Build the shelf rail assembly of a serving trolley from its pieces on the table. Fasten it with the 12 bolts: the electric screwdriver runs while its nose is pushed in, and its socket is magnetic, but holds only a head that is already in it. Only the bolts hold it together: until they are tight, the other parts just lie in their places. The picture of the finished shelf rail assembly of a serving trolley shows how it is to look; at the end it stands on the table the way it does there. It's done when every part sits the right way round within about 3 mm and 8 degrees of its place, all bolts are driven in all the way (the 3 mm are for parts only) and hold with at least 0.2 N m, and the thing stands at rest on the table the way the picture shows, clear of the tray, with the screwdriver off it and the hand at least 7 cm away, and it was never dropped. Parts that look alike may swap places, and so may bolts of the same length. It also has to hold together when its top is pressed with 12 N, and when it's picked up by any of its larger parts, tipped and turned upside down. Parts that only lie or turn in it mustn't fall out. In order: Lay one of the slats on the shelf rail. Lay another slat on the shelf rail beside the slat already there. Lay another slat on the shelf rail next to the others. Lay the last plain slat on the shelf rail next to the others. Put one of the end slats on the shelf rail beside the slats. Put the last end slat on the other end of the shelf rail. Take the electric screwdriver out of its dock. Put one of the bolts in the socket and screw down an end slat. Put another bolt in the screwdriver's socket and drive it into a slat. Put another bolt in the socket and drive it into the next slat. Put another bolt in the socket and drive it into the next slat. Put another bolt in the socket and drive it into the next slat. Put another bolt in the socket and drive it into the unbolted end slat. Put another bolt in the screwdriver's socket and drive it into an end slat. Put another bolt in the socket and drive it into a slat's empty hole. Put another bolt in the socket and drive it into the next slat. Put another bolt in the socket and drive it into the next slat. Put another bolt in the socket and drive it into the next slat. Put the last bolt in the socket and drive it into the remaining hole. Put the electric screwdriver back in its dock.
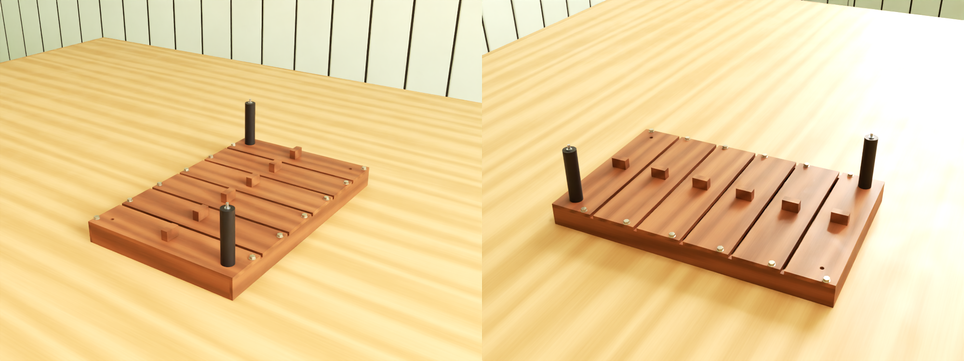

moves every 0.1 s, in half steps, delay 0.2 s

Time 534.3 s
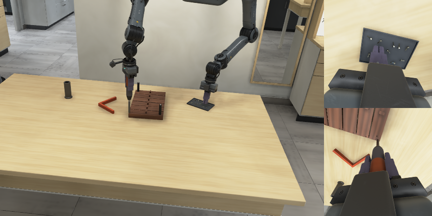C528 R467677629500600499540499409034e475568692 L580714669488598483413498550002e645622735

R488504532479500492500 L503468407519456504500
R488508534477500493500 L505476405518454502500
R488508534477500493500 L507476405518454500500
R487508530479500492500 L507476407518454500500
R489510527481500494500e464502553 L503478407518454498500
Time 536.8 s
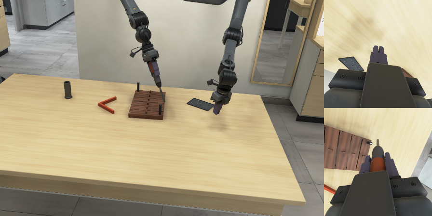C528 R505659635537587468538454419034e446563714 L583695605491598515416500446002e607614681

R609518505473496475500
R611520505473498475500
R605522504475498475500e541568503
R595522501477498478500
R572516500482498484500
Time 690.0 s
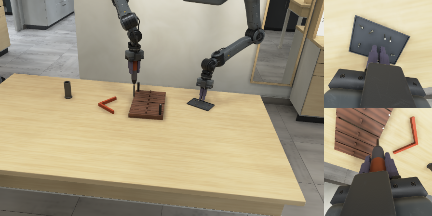C528 R471669666501600500415501448034e442577730 L575713677491598481409500542008e652621725

R496510504
R496510502
R498508502
R500504500
R500502498
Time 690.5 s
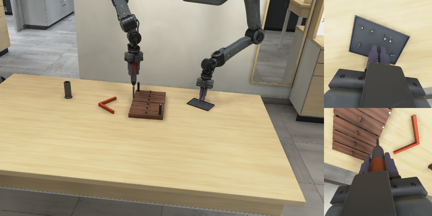C528 R470673668501600500415501448034e442577730 L575713677491598481409500542008e652621725

hold
hold
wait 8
R500500500
R500496500
R500492500
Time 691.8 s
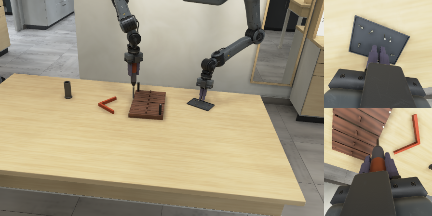C528 R470673668501600501415501448034e443578730 L575713677491598481409500542008e652621725

R498492498
R498496496
R498500498
R500502500
R500504500
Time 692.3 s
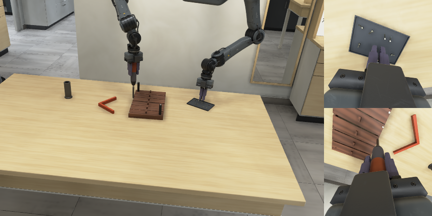C528 R470672668501600500415501448034e442577730 L575713677491598481409500542008e652621725

R500504500
hold
hold
hold
hold
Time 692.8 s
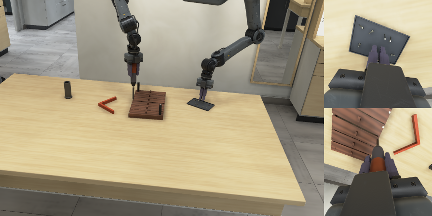C528 R470674668501600500415501448034e442578730 L575713677491598481409500542008e652621725

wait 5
R500500500
R500502500
R500504500
R500502500
R502500500
hold
R502500500
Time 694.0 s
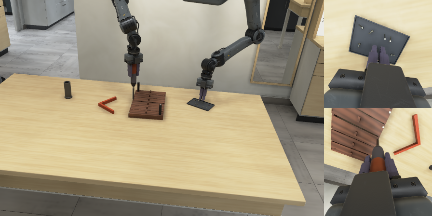C528 R470675668501600500415501448034e443578730 L575713677491598481409500542008e652621725

R502500502
R500500504
R498500504
R496500502
R496500500
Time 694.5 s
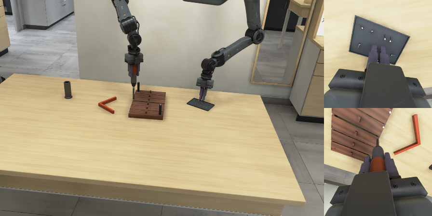C528 R470675668500600500415500448034e443578731 L575713677491598481409500542008e652621725

R496500498
R498500496
R500500496
R502500496
R504500498
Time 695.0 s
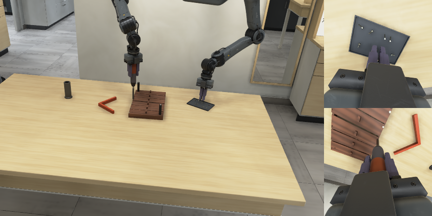C528 R470675668501600500415501448034e443578730 L575713677491598481409500542008e652621725

R504500500
R502500502
R498498502
hold
R496498502
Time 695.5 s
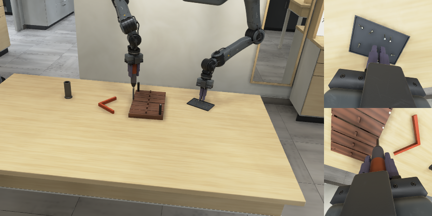C528 R470675668500600500415500448034e443578730 L575713677491598481409500542008e652621725

R496498502
R496498502
R496498502
hold
hold
